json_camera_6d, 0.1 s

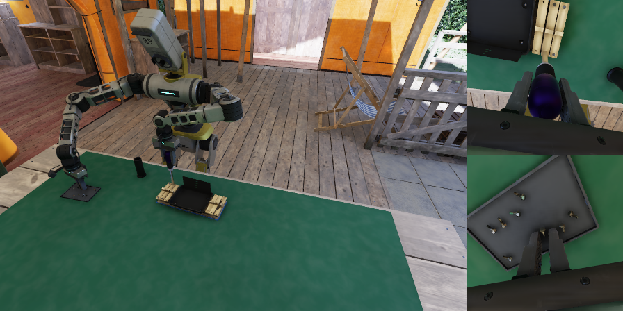R -744 153 1190, -2 81 59, -87 -30 39, 11. L -295 20 1107, -2 81 58, -93 -23 28, 35. Base. Camera 852, 2 -81 -59
{"right": {"position": [-0.744, 0.153, 1.190], "rotation": [-0.493, 0.504, -0.710, -0.870, -0.303, 0.389], "gripper": 0.011}, "left": {"position": [-0.295, 0.020, 1.107], "rotation": [-0.362, 0.536, -0.763, -0.932, -0.228, 0.282], "gripper": 0.035}, "base": [0.000, 0.000, 0.000]}

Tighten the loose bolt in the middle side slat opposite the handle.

{"right": {"position": [-0.744, 0.153, 1.190], "rotation": [-0.493, 0.503, -0.710, -0.870, -0.303, 0.389], "gripper": 0.011}, "left": {"position": [-0.295, 0.016, 1.103], "rotation": [-0.361, 0.538, -0.761, -0.932, -0.226, 0.283], "gripper": 0.000}, "base": [0.000, 0.000, 0.000]}
